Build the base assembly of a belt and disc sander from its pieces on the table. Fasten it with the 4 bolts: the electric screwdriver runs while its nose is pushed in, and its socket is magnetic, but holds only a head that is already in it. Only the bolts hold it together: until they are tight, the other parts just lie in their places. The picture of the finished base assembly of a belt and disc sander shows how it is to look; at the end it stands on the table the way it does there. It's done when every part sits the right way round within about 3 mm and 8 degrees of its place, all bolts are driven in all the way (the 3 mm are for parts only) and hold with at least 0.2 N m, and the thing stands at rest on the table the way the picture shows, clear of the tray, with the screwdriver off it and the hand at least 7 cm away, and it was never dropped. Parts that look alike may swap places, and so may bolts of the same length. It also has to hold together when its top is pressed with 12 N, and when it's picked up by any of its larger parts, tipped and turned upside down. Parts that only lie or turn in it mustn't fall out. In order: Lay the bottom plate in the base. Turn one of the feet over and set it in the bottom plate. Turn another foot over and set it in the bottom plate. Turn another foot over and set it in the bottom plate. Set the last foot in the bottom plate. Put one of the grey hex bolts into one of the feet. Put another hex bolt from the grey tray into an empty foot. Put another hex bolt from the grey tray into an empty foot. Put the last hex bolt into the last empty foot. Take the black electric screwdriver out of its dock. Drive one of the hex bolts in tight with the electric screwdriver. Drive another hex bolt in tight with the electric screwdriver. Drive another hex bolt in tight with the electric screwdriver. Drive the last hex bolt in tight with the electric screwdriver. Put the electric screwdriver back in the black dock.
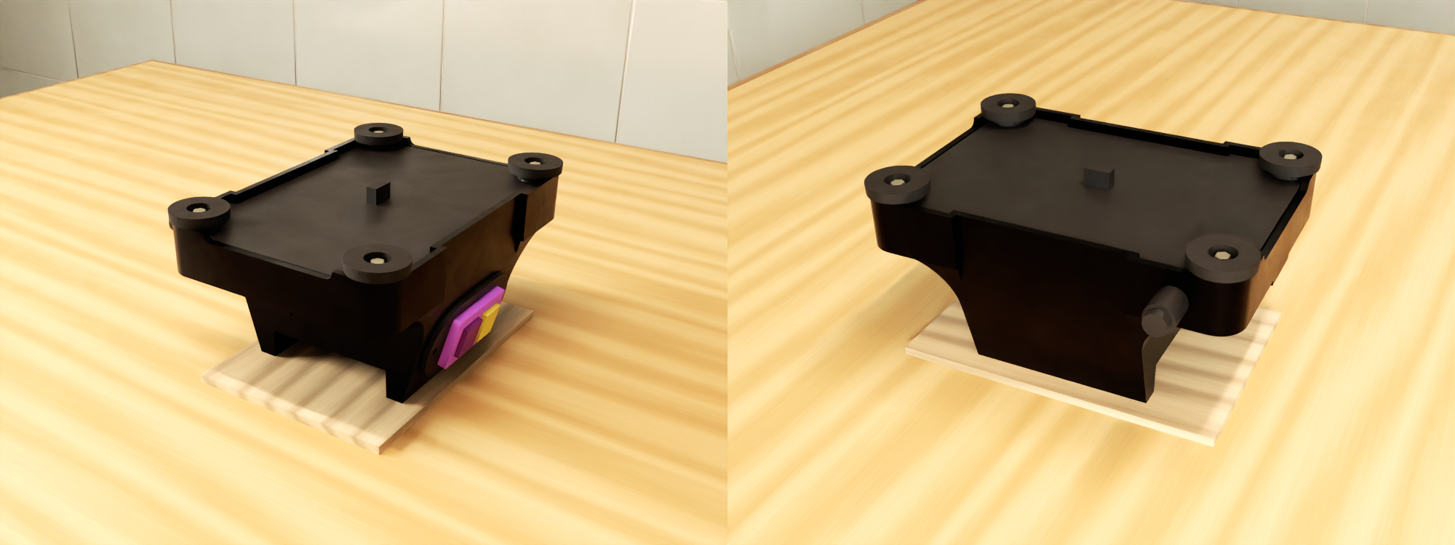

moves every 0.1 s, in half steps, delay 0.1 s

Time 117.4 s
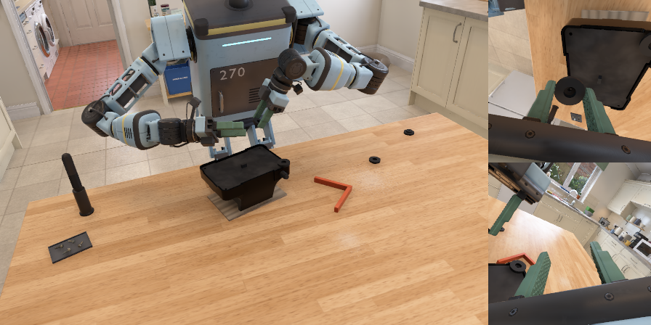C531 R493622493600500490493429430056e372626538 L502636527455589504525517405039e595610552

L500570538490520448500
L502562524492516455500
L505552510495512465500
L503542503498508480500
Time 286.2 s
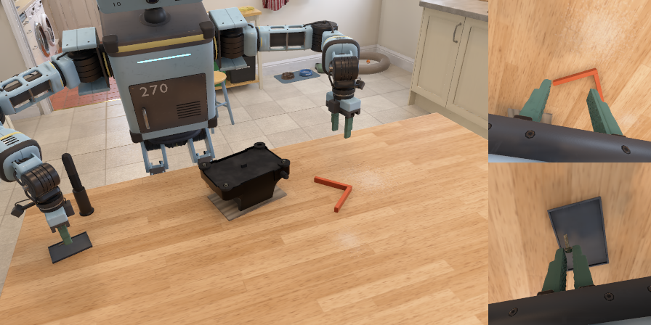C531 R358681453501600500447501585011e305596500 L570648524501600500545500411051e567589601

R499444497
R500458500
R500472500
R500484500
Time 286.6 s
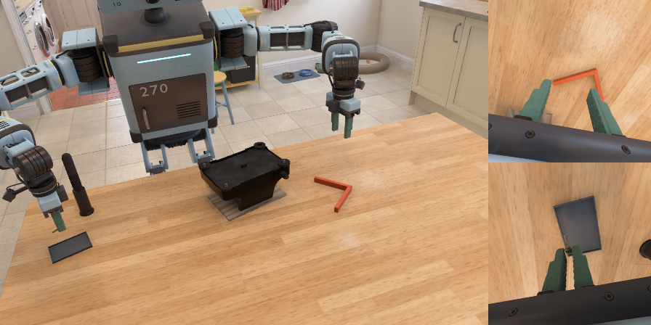C531 R358669453501600500447500585011e302592502 L570648524501600500545500411051e567589601

hold
hold
hold
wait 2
B499503500
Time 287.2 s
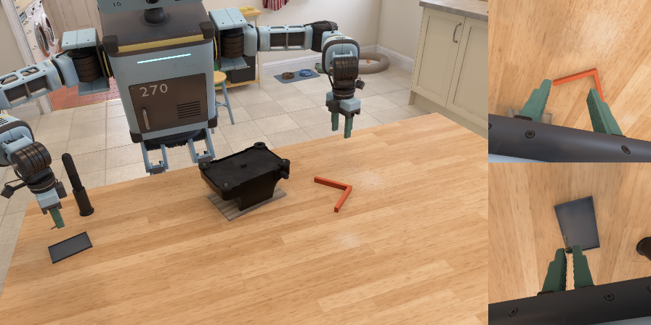C531 R358667453501600500447500585011e302592502 L570648524501600500545500411051e567589601

B497507500
B496512500
B494516500
B493520500
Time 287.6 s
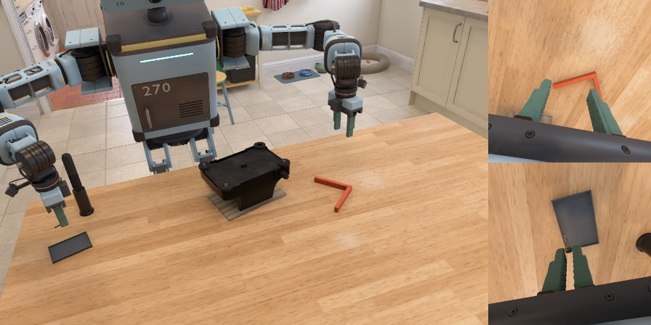C531 R361667455501600500447500585011e304592504 L572648526501600500545500411051e569589603

B491523500
B490526501
B489530501
B488533500
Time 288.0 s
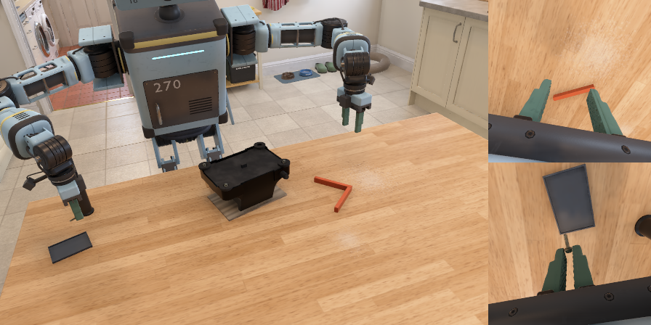C531 R370667462501600500447500585011e313592510 L581648533501600500545500411051e577589609

B487534500
B487536500
B487537500
B486538500
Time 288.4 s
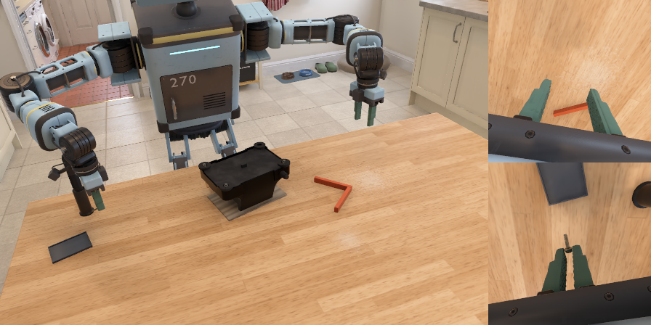C531 R383667472501600500447500585011e325592519 L594648543501600500545500411051e590589619

B486538501
B486538501
B486537500
B487535500
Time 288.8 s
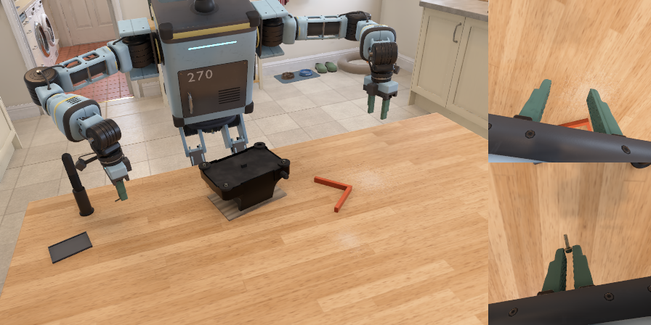C531 R398667482501600500447500585011e340592530 L609648554501600500546500411051e604589629

R500500500 B488533500
B488531501
B489529500
B491526500
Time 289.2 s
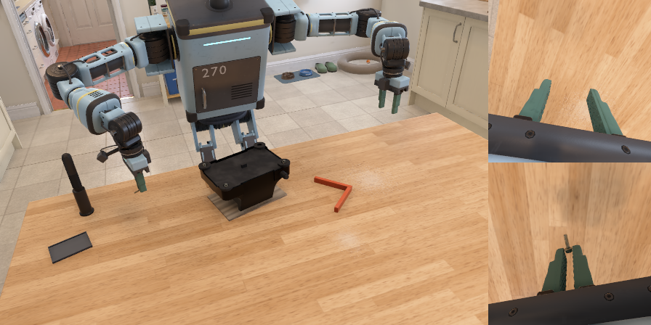C531 R410667491501600500447500585011e352592539 L621648563501600500546500411051e616589639

B492522500
B493518501
B495514500
B497509500
